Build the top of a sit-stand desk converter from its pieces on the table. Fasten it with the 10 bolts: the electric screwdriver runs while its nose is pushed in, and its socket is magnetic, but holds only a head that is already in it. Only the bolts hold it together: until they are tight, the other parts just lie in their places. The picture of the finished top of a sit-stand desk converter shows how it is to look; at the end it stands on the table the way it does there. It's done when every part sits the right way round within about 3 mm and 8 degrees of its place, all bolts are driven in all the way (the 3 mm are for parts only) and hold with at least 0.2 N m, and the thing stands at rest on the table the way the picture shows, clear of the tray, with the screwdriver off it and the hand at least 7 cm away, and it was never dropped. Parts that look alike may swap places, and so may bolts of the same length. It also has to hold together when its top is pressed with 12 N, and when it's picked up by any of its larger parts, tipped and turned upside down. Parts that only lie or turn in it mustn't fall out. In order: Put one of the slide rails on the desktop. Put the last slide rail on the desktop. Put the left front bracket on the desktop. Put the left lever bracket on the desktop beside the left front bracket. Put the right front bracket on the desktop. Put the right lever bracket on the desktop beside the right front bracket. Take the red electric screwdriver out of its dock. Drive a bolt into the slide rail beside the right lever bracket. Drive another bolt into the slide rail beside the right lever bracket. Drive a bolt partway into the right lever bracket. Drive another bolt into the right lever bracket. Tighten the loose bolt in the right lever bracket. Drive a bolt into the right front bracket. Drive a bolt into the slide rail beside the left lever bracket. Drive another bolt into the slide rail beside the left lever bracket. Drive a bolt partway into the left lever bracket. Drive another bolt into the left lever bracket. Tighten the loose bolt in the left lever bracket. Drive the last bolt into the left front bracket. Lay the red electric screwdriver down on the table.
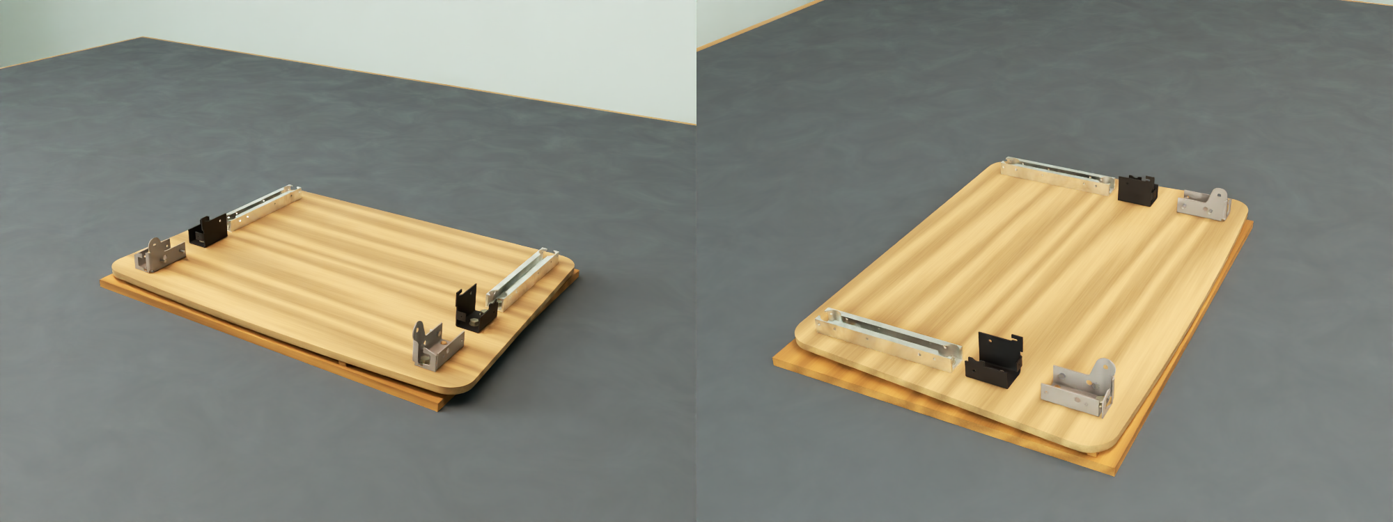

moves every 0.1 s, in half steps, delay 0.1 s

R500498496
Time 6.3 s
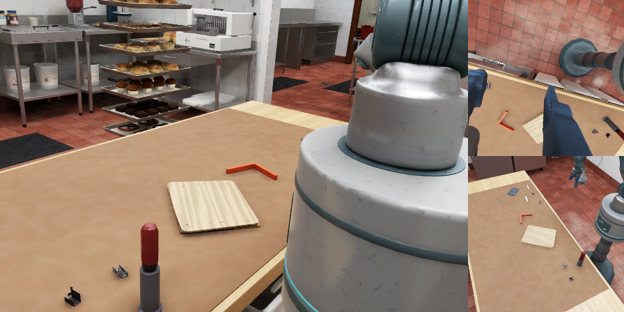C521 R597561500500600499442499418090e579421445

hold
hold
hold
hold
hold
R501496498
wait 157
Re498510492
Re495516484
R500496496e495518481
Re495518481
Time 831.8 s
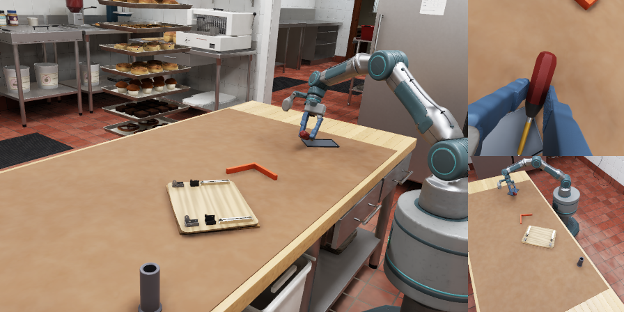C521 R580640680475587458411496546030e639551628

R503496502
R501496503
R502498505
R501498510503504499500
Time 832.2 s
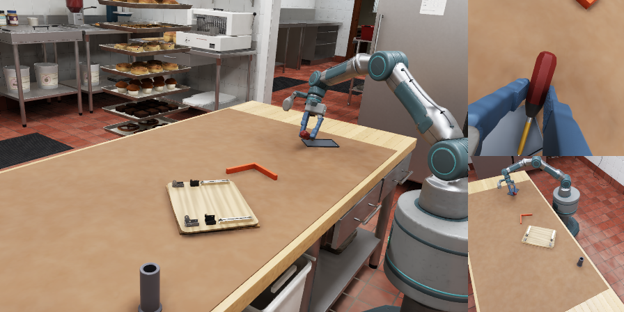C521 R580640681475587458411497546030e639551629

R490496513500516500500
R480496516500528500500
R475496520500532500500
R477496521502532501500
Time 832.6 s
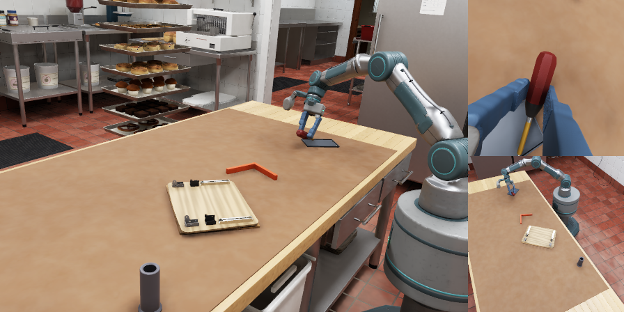C521 R577640685469588463420497560030e639552629

R481496526502532501500
R484496525500532500500
R484496528500532500500
R486498529503532499500
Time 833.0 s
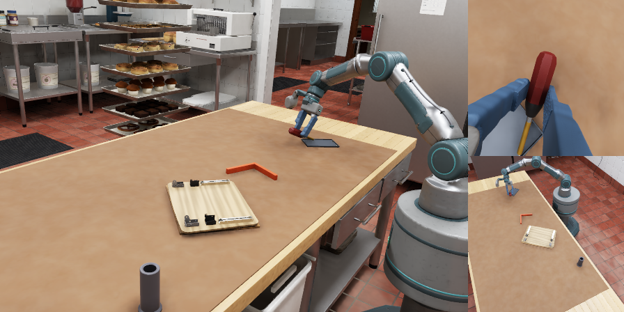C521 R573641690462588471434497575030e640552629

R488498530503534499500
R491496529500532500500
R500494525500526500500
R510494519500518500500
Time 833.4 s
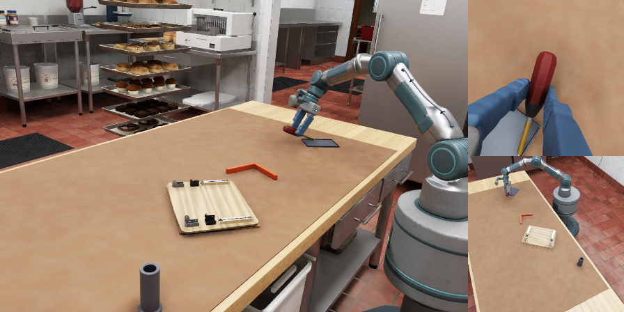C521 R571641697457588481454497589030e640551629

R519494511502510501500
R525496505
R527496501501500498500
R527498501
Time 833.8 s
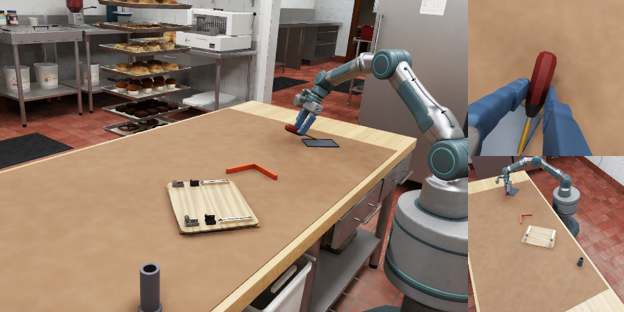C521 R575641700456588484460496591030e643550629

R527496501
R527496501
R525496500
R525498500
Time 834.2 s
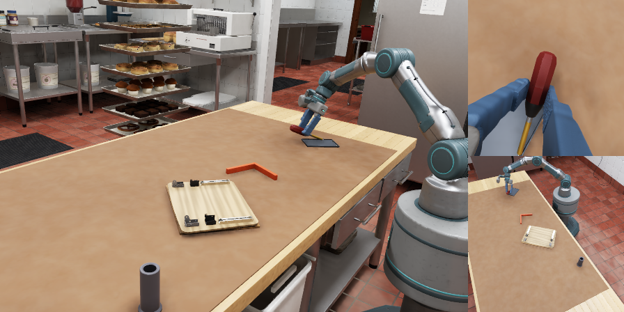C521 R580641701456589484459496591030e645548629

R527496501501500498500
R527496501
R525496500
R523496499
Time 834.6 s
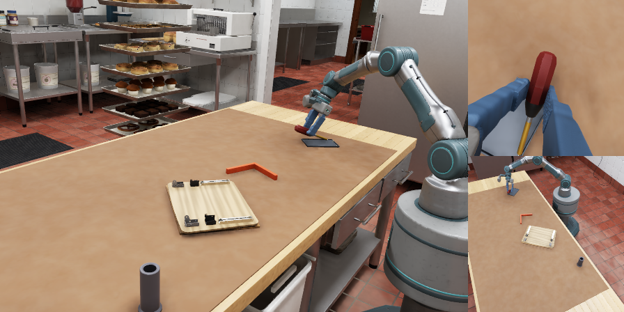C521 R586641701457589485459496591030e648547629

R521496500
R514496499
R507500499502500497500
R501502498503500495500
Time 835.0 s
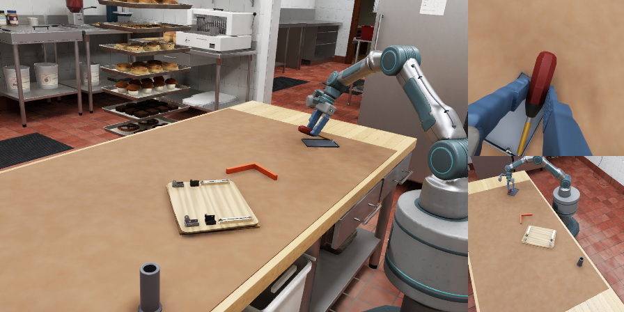C521 R589641702457589485459496591030e650546629

hold
hold
hold
hold
hold
